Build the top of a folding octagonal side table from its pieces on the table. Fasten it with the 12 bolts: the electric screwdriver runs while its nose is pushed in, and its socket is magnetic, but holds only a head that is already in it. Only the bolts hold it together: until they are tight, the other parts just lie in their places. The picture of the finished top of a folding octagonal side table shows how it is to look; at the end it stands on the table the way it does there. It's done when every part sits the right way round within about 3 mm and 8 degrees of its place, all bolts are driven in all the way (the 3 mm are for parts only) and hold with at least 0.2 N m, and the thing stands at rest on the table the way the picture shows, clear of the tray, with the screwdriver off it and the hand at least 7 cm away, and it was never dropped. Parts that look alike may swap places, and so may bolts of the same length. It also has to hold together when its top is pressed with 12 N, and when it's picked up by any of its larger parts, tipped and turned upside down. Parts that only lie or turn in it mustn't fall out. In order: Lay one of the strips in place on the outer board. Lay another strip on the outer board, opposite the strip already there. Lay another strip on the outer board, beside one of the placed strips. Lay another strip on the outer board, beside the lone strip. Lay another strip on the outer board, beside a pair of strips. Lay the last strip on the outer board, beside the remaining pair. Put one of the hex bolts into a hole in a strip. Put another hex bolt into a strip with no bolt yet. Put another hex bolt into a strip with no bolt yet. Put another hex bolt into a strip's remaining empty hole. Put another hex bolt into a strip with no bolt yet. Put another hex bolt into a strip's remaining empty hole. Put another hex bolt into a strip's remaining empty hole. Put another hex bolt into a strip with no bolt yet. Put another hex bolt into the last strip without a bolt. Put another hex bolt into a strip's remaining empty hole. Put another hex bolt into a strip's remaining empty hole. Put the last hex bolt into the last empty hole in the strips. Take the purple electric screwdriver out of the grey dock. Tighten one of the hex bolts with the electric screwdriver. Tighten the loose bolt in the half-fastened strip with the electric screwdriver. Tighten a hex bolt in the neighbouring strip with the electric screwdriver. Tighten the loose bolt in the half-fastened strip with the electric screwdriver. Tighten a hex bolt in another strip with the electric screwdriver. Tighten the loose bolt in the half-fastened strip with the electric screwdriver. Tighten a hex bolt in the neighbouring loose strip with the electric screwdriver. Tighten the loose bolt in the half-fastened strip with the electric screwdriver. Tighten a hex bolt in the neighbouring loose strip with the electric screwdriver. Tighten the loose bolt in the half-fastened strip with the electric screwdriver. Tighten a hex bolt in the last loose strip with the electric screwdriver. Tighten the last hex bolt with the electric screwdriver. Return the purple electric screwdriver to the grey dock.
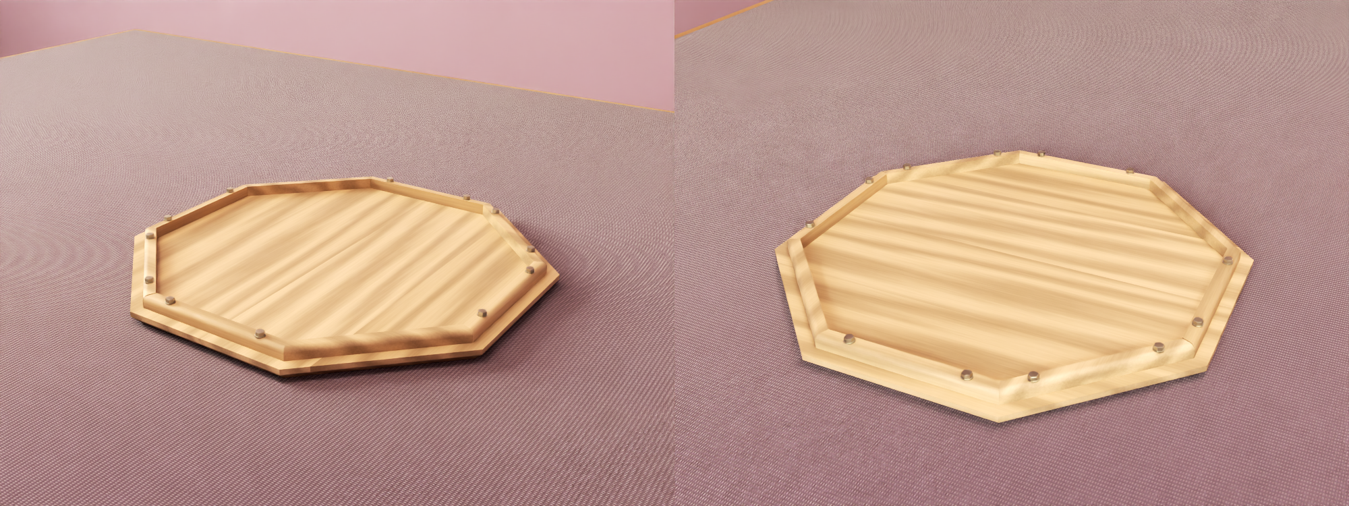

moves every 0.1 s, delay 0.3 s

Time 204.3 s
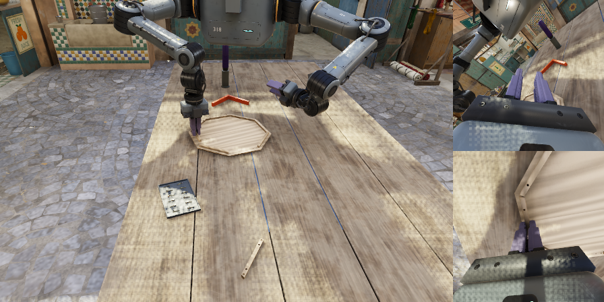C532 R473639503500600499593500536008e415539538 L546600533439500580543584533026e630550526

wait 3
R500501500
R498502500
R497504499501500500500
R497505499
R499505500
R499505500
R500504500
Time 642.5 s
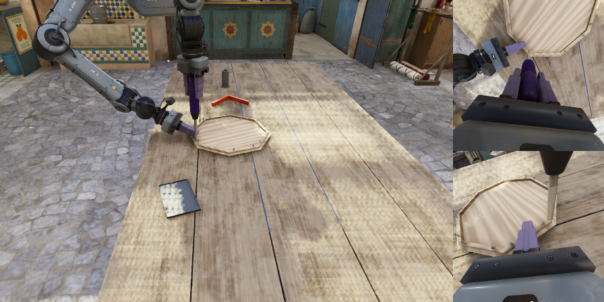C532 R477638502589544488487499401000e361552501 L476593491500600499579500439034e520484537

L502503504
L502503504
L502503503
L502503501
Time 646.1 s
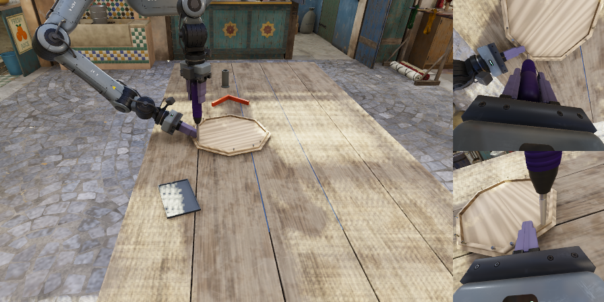C532 R477638502589544488487499401000e361553501 L478598494499600500579500439034e522488537

hold
hold
hold
hold
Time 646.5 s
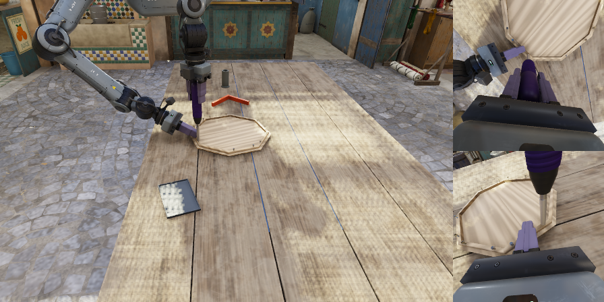C532 R477638502589544488487499401000e361553501 L478598494499600500579500439034e522488537

hold
hold
hold
hold
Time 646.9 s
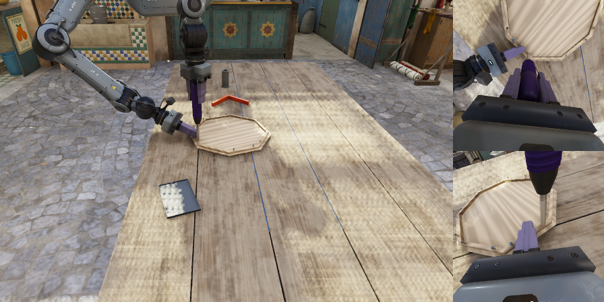C532 R477638502589544488487499401000e361553501 L478599494499600500579500439034e522488537

hold
hold
hold
hold
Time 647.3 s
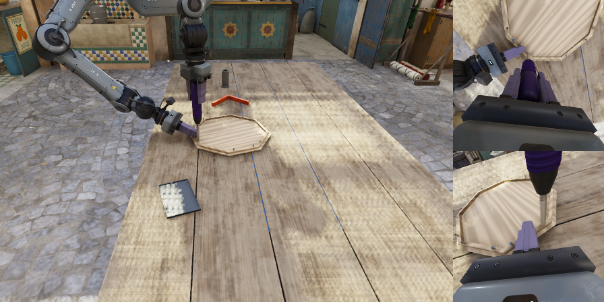C532 R477638502589544488487499401000e361553501 L478599494499600500579500439034e522488537

L500503501
hold
L500503500
L500503500
hold
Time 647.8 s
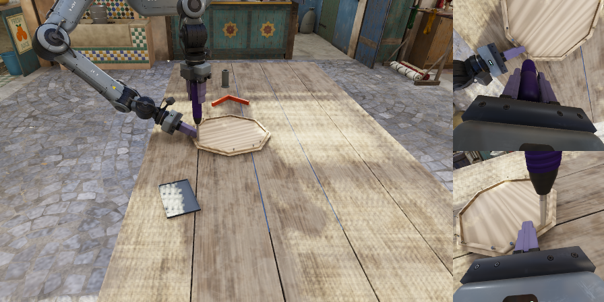C532 R477638502589544488487499401000e361552501 L478599494499600499579500439034e522488537

L500503501
hold
hold
hold
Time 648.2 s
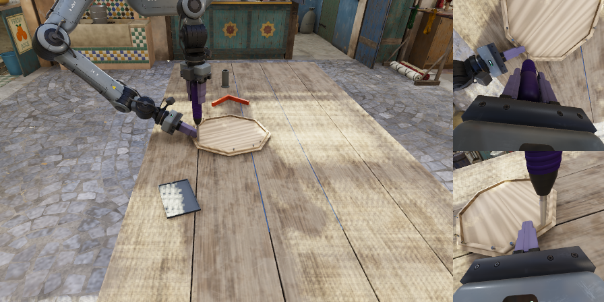C532 R477638502589544488487499401000e361552501 L478599494499600500579500439034e522488537

L500503500
hold
hold
L500503501
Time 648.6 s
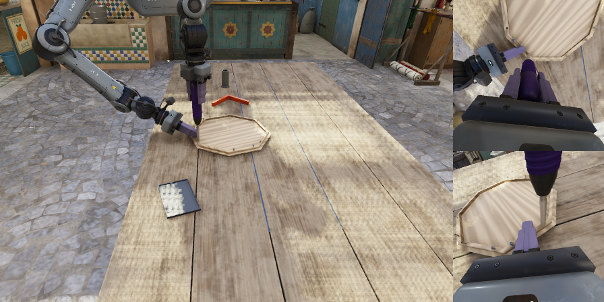C532 R477638502589544488487499401000e361552501 L478599494499600499579500439034e522488537

hold
hold
hold
hold
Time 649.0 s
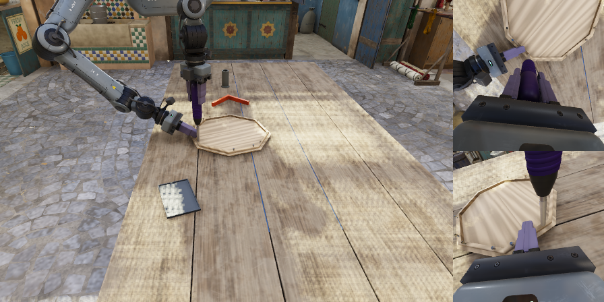C532 R477638502589544488487499401000e361552501 L478599494499600499579500439034e522488537

hold
L500503500
hold
L500503501
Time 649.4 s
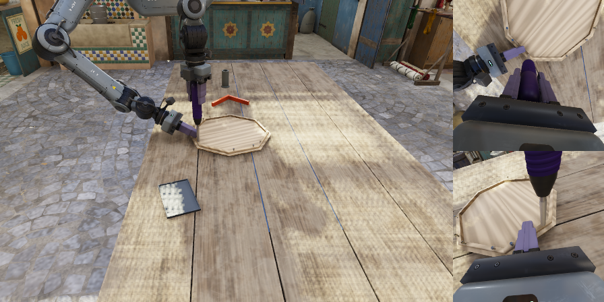C532 R477638502589544488487499401000e361553501 L478599494499600499579500439034e522488537

hold
L500503501
hold
hold
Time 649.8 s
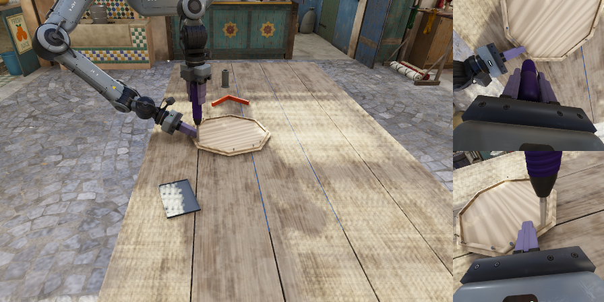C532 R477638502589544488487499401000e361552501 L478600494499600499579500439034e522488537

hold
hold
hold
L500504500
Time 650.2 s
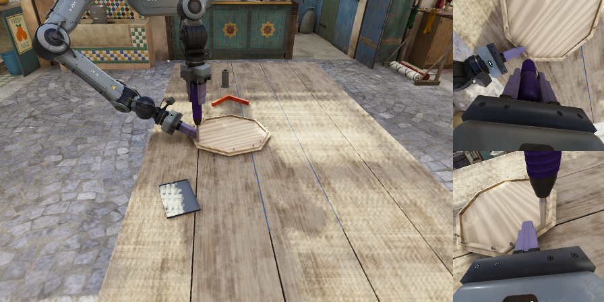C532 R477638502589544488487499401000e361553501 L478600494499600499580500439034e522489537

hold
hold
L500503501
hold
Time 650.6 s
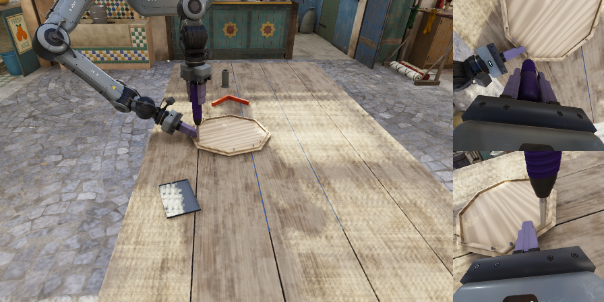C532 R477638502589544488487499401000e361552501 L478600494499600499579500439034e522489537

hold
L500504500
hold
hold
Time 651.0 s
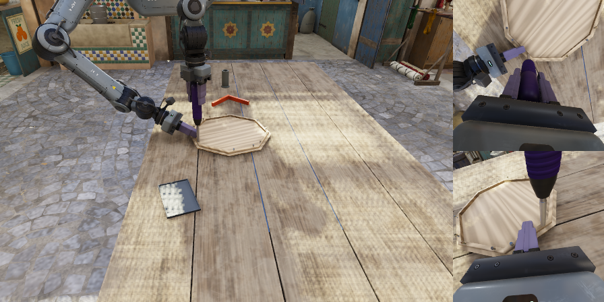C532 R477638502589544488487499401000e361552501 L478600494499600499579500439034e522489537

hold
L500505501
hold
hold
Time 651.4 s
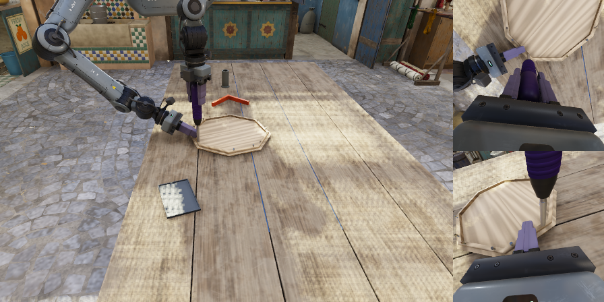C532 R477638502589544488487499401000e361552501 L478600494499600500579500439034e522489537

hold
hold
hold
hold
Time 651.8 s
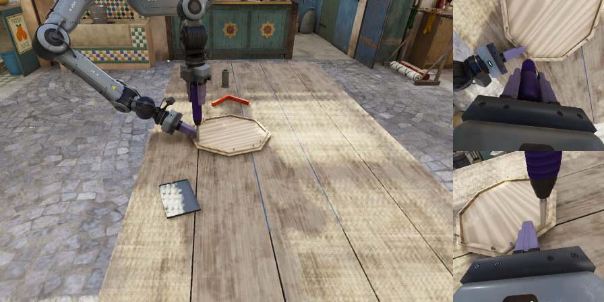C532 R477638502589544488487499401000e361552501 L478600494499600500579500439034e522489537

hold
hold
hold
hold
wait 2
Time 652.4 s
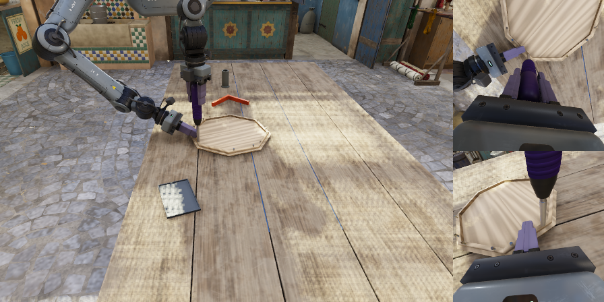C532 R477638502589544488487499401000e361553501 L478600494499600500579500439034e522489537

hold
hold
hold
hold
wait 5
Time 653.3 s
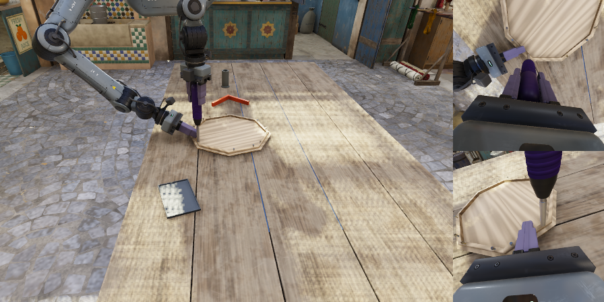C532 R477638502589544488487499401000e361552501 L478600494499600500579500439034e522489537

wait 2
L500503501
L500500501
L501496501
L501493501e499492502
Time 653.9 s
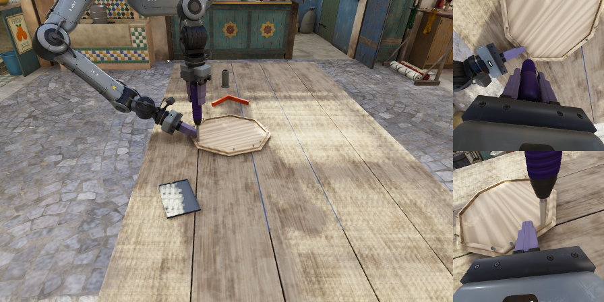C532 R477638502589544488487499401000e361552501 L478600494499600500579500439034e522489537

L500490501
L500486500
L501486500
L504486504
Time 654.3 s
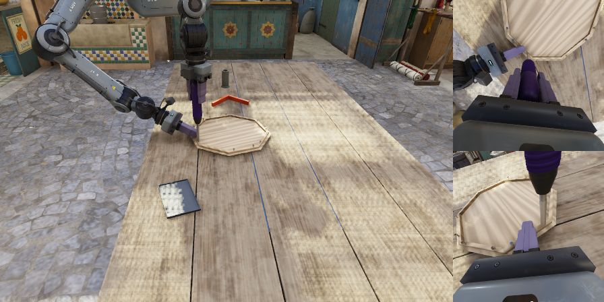C532 R477638502589544488487499401000e361553501 L478598494499600499579500439034e522487537

L511480509
L518474515
L525470521e527475520
L529471526
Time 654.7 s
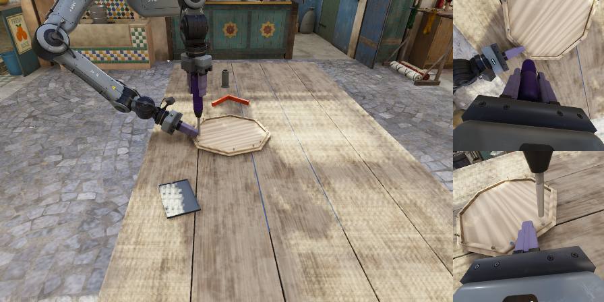C532 R476638502589544488487499401000e361553501 L479592495500600499579500439034e524483539

L528476530
L520484531
L500494525e508492509
L481504516
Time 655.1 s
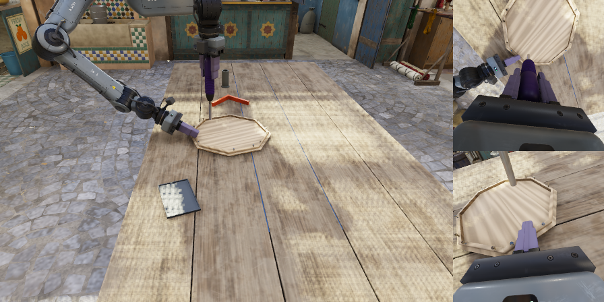C532 R477638502589544488487499401000e361553501 L491579505500600499579500439034e536473548

L466514505
L459522497
L459527493e464520474
L464527494
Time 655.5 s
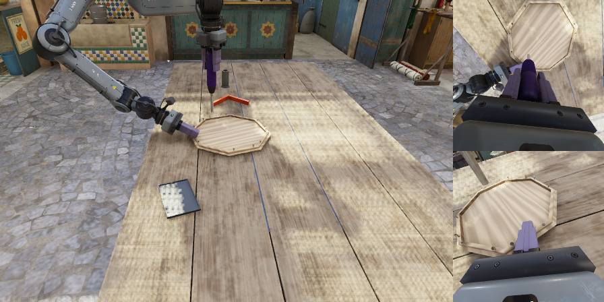C532 R477638502589544488487499401000e361552501 L488578514500600499579500439034e541470552

L476520496
L487512498500500500500
L495506499
L498502500
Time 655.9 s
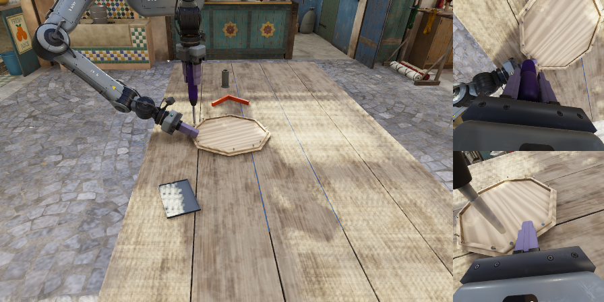C532 R476638502589544488487499401000e361553501 L471590512500600499579500439034e527478541

L499500500
hold
hold
hold
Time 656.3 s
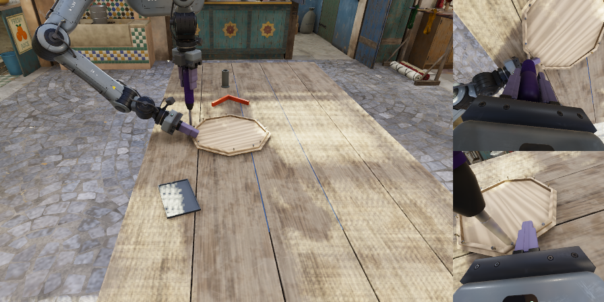C532 R477638502589544488487499401000e361553501 L469593511500600499579500439034e523482539

hold
hold
hold
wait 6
L501501501
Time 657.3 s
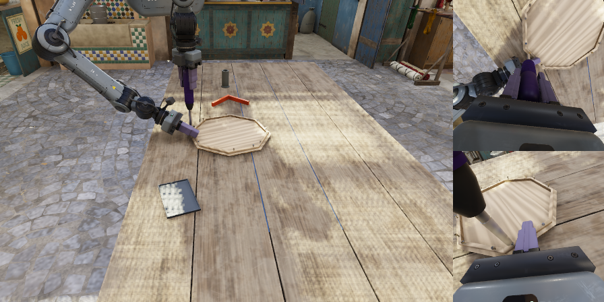C532 R477638502589544488487499401000e361553501 L469593511500600499579500439034e523482539

L502502501
L502503501
L503504501
L503504502
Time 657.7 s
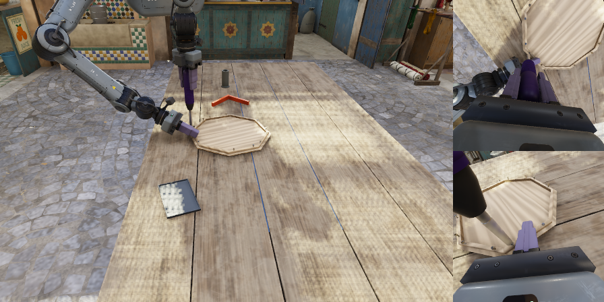C532 R477638502589544488487499401000e361553501 L469593511500600499579500439034e523482539

L502504501
L501504500
L500503500
L500501500
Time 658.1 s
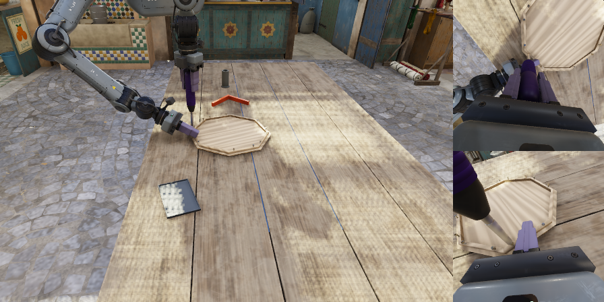C532 R477638502589544488487499401000e361553501 L471595512500600499579500439034e524483539

L500501500
L500501500
L500501500
L500502500
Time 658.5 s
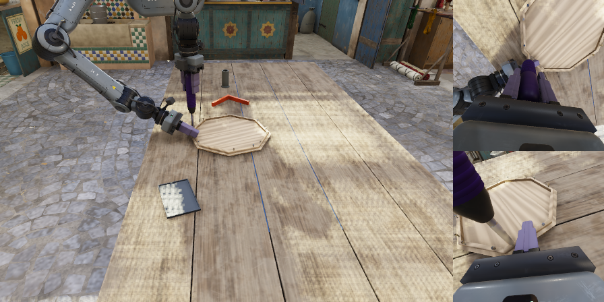C532 R477638502589544488487499401000e361553501 L471597512500600499579500439034e524484539

L500503501
L500503501
hold
hold
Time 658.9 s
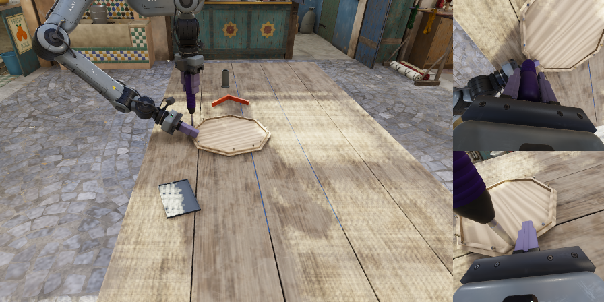C532 R477638502589544488487499401000e361553501 L471597511500600500579500439034e524485538

hold
hold
L500503501
hold
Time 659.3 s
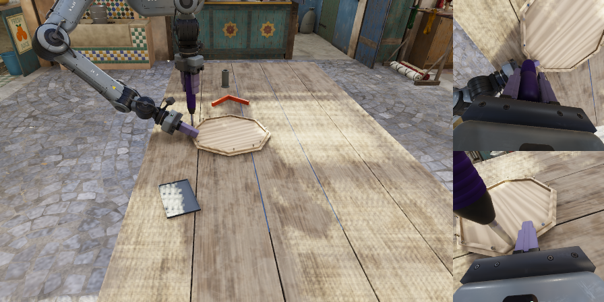C532 R477638502589544488487499401000e361553501 L471597512500600500579500439034e524485538

L501502501
hold
hold
L500503501
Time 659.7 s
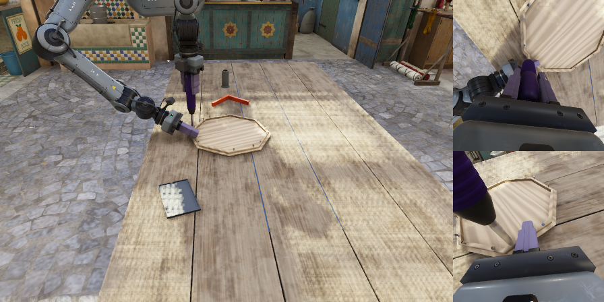C532 R477638502589544488487499401000e361553501 L471598512500600500579500439034e524485538

hold
hold
L501502500
hold
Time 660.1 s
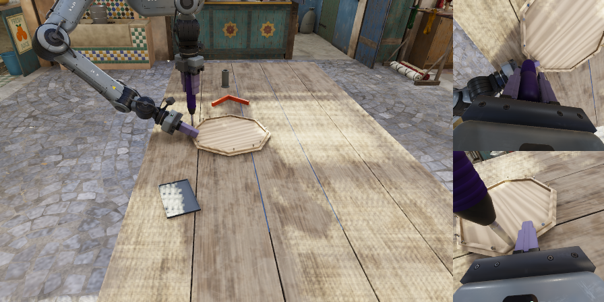C532 R477638502589544488487499401000e361553501 L471598512499600500579500439034e524485538

hold
L500503501
hold
hold
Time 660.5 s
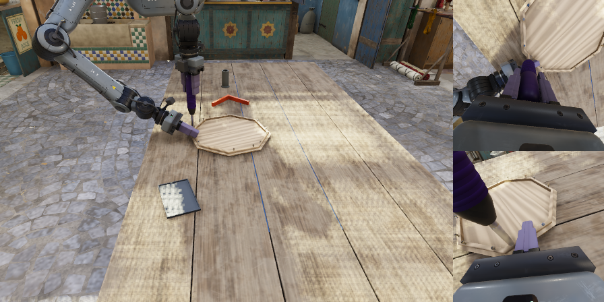C532 R477638502589544488487499401000e361553501 L471598512499600500579501439034e524485538

hold
hold
hold
hold
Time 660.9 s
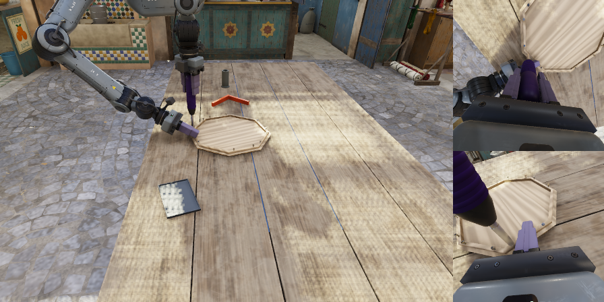C532 R477638502589544488487499401000e361553501 L471598512499600500580500439034e524486538

L500503500
hold
hold
hold
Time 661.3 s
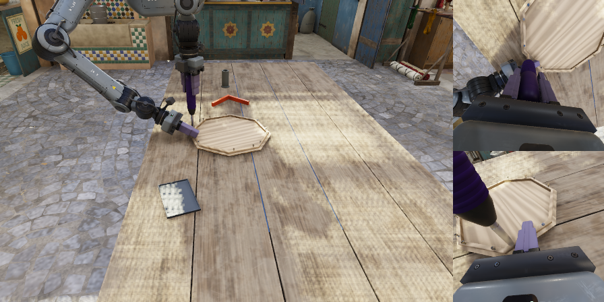C532 R477638502589544488487499401000e361553501 L471598512500600500580500439034e524486538

L501503501
hold
hold
hold
